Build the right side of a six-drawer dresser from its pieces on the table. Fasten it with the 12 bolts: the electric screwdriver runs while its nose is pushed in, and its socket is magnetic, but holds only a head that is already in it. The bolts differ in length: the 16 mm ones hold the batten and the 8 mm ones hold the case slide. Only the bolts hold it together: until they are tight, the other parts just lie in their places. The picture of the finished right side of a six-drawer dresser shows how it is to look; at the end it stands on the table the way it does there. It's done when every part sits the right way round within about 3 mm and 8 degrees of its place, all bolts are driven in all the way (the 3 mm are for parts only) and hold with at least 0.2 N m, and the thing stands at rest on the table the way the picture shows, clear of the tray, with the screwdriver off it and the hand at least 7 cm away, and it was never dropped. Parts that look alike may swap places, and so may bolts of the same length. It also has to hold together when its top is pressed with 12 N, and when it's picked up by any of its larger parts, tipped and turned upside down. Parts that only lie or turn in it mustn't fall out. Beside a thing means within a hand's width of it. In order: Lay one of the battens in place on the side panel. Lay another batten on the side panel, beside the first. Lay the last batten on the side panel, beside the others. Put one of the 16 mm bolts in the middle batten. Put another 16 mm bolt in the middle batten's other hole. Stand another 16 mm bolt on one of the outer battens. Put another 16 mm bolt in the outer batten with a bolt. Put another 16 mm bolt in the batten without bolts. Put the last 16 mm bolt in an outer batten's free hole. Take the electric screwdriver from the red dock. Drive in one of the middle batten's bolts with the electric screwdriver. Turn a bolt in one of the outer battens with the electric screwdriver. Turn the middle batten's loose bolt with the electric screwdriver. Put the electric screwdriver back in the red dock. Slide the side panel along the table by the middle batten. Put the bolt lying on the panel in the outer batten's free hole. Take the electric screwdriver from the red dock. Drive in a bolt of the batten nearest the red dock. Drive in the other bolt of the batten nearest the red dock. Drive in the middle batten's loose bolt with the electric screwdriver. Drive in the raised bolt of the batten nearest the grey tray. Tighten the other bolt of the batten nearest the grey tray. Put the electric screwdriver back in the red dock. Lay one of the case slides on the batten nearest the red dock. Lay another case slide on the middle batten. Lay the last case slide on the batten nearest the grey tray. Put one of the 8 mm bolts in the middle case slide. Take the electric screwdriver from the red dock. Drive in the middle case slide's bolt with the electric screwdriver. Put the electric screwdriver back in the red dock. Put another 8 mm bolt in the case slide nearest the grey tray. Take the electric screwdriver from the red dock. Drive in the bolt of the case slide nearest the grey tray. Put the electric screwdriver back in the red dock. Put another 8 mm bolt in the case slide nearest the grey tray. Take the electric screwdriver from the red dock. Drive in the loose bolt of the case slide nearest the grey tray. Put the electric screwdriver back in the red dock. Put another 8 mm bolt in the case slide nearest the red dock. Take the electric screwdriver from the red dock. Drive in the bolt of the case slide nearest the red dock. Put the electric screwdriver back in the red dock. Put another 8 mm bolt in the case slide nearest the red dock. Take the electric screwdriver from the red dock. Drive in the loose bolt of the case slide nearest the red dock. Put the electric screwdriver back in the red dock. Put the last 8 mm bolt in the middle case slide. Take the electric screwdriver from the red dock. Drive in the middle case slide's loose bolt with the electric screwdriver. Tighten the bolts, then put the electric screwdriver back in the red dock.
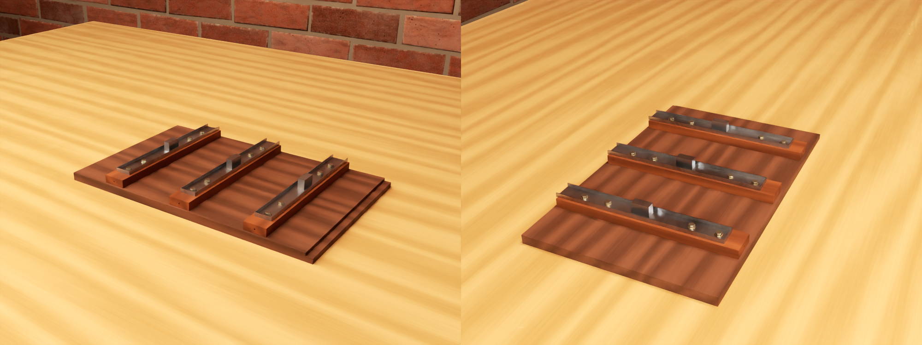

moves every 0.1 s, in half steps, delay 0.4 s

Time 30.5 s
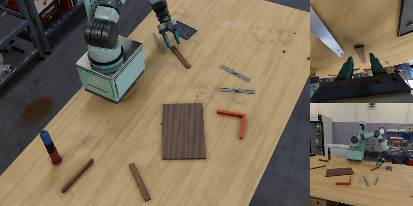C550 R504858650531574440589500546048e455743660

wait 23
R501508502497500499500
R499520503492502497500
R497526503492502497500
R498524501
R500516500499500498500
hold
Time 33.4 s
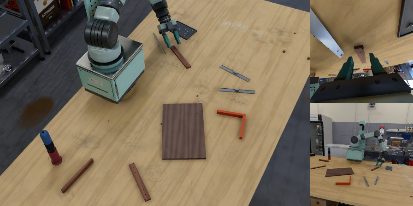C550 R504858650531573439589500546048e455744660

hold
R500500500500500500497
hold
hold
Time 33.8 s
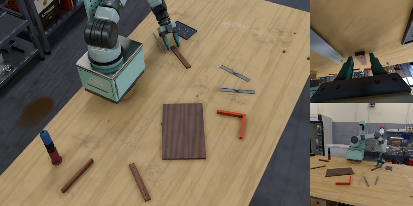C550 R504863650532571437589500545048e455750662

hold
R500500500500500500497
hold
R500500500500500500497
hold
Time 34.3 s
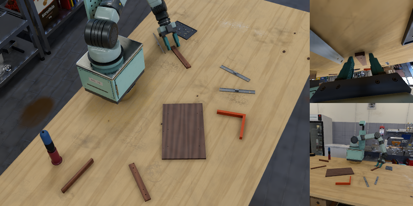C550 R504863650532571437589500545045e454750662

R500500500500500500497
hold
R500500500500500500497
hold
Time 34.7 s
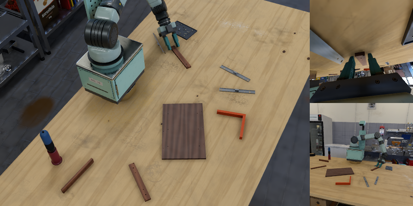C550 R504863650532571437589500545039e454750662

R500500500500500500497
hold
R500500500500500500497
hold
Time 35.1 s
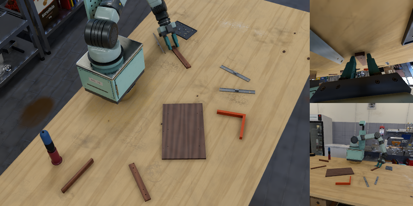C550 R504863650532571437589500545033e454750662

R500500500500500500497
hold
R500500500500500500497
hold
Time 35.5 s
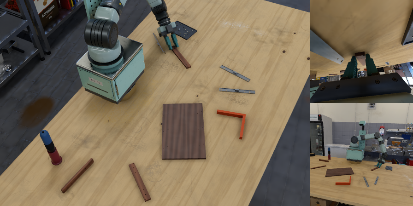C550 R504863650532571437589500545027e454750662

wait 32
R500498500
R500482500503500503500
R500462500506500504500
R500450496511498506500
R498446486514496507500
R498442466520490511500
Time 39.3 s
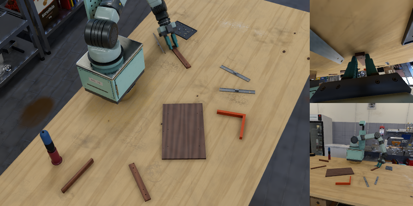C550 R504862650532571437589500545025e454750662

R497438446525484515500
R501438429529480520500
R501438416532476523500
R498442413532474527500
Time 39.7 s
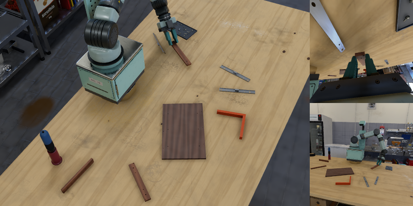C550 R504852648530578445588500547025e455738658

R498444413533474529500
R499454421528478527500
R501464429524480524500e552448360
R500470436522482523500
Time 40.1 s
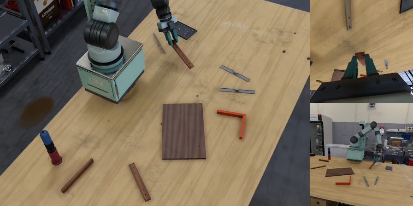C550 R503840633525591467580500560025e459714642

R501474440519482522500e538476371
R501474440517482523500
R501476440517482523500e522490384
R502474433517480527500e514496390
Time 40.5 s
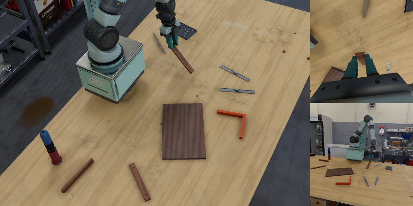C550 R503831617511599490569500572025e470698612

R502472418520476535500e514504395
R501468405525472541500
R498470395525470546500
R498474391522468549500
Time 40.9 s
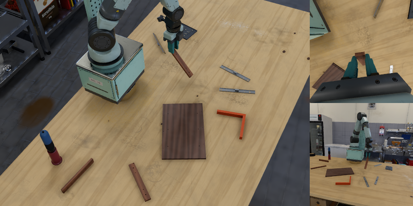C550 R503825605496600503559500581025e475694586

R499480386519466551500
R500486384516466554500
R499494382512464556500
R499502388509466553500
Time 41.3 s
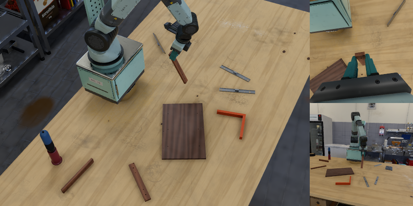C550 R503819586466593516542500591025e478696564

R499510397505468548500
R500518419500474539500
R500528443500480529500
R502534466499488516500
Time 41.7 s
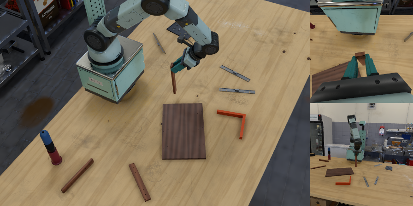C550 R503816563431571514519499598025e489709550

R505532482497494508500
R513526494
R522522499499498498500
R530518499500500496500
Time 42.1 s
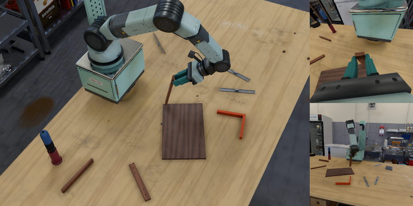C550 R502820548415552504504499600025e499725545

R539514498498500492500
R543518498499500489500
R548522498499500483500
R553528500499500474500
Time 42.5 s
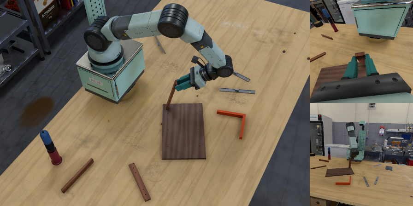C550 R506825547414551502502500600025e503732545

R562534500498500461500
R566540501500500452500
R565544499499500445500
R561546499498500444500
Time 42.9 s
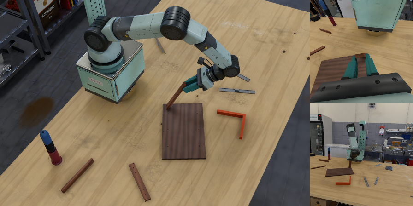C550 R515829546419558502503500600026e505736545

R556550498499500441500
R552556498499498441500
R546562499499498445500
R540562501500500452500
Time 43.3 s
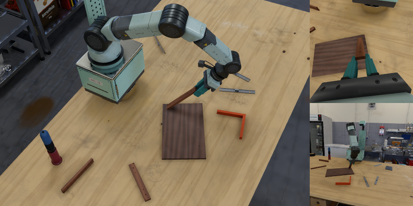C550 R528837546442582501503501600025e504733545

R531558501500500461500
R522552501500500471500
R513546500500500480500
R510538498500500487500
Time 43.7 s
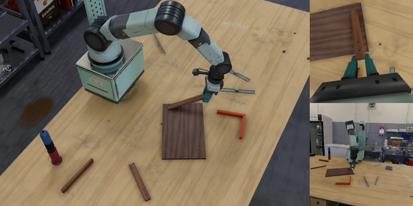C550 R538849546478597500502501600025e500728543

R506532499500500491500
R504524500499500494500
R503512501
hold
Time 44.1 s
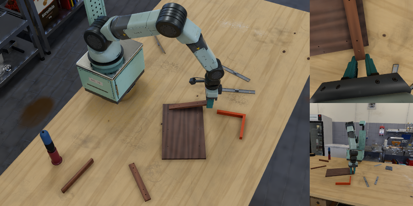C550 R543859546496600500502500600025e502731543

hold
hold
hold
hold
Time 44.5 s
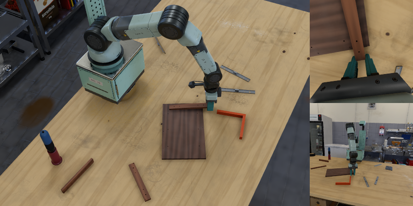C550 R543863546500600500502500600025e503733544

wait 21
R500502500500500500495
R500506500
R500510500500500500504
R500512500
R500510500500500500519
hold
hold
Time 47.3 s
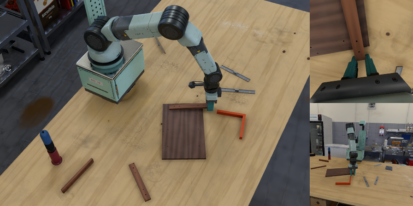C550 R544864546500600500502500600025e504734544

hold
hold
hold
R500494500
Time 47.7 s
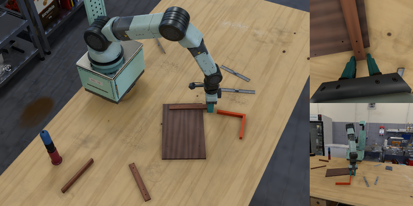C550 R544866546499600500502500600040e504735544

R497484499
R488476499
R469480499
R450490501
R436496500
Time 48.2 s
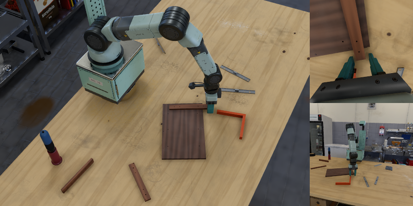C550 R544865546500600500502500600044e504735544

R431498503
R433500502502500499500
R439500501
R449500499
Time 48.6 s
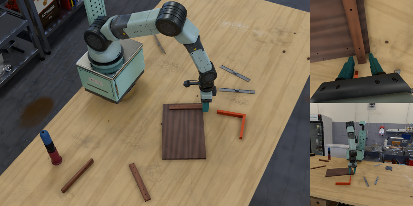C550 R536862546500600500502500600044e502730544

R463502501
R476508500
R487510500
R496506500
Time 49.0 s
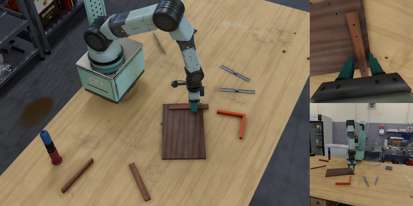C550 R523861546500600500502500600044e500725546

hold
R500500500500500500495
hold
R500500500500500500495
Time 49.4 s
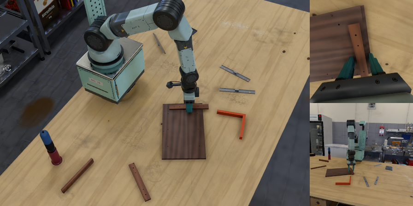C550 R519863546500600500502500600044e500725547

R500500500500500500495
hold
R500500500500500500495
hold
R500500500500500500495
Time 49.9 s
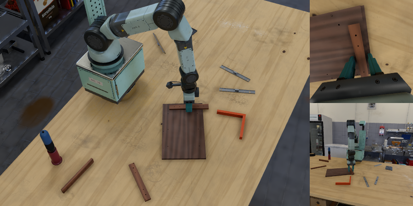C550 R519863546500600500502500600034e500725547

hold
R500500500500500500495
hold
R500500500500500500495
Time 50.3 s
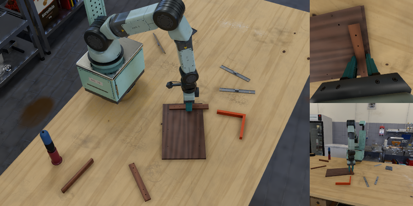C550 R519863546500600500502500600025e500725547

R500500500500500500504
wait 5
R500498500
R499490498
R498480496
R490480487
R478488477
R472496469
R472498469498502501500
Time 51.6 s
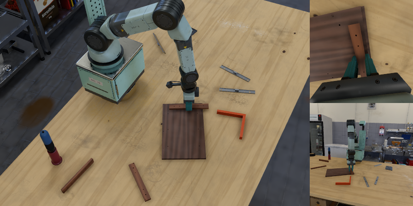C550 R519862546500600500502500600025e499724547

R475500474
R480500481
R491502489
hold
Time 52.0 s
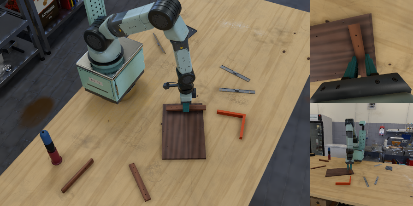C550 R514859541500600500502500600025e496721543

R500500500
hold
hold
hold
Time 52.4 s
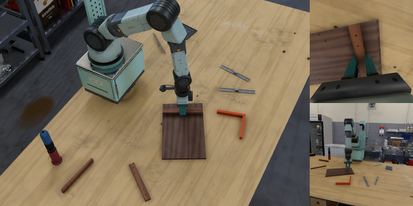C550 R511859538500600500503500600025e495721541

R500500500
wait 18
R500504500
R500512500500498500500
R500516500
R500512500
R502508499
R502508499
R500508500
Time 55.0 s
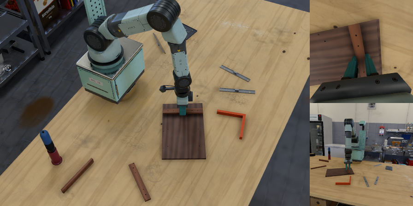C550 R511860538500600500503500600025e495722541

hold
hold
hold
hold
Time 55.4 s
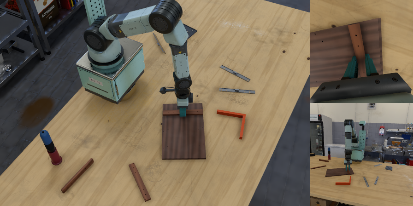C550 R511863538500600499502501600025e497724541

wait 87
R500502500
R500500500
R500498500500500500516
hold
hold
hold
hold
hold
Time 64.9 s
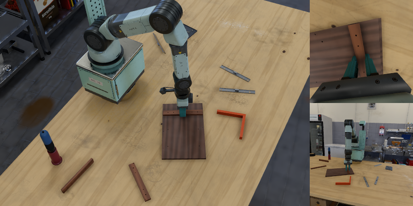C550 R511863538500600499502501600025e497724541

R500494500
R500476500
R499460494499502498507
R497450479499508494500
R491450462499516489500
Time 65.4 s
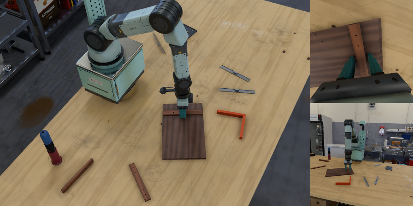C550 R511863538500600499502501600041e497724541

R483452435500526485500
R474456413497534479500
R469462402495538476500
R462470403494540477500
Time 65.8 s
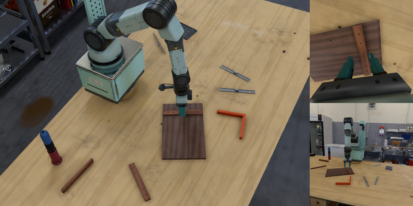C550 R511854535503600499506501600048e492718540

R454476404492540477500
R448482405489540476500e463490477
R442488408487540477500
R437492410486540478500
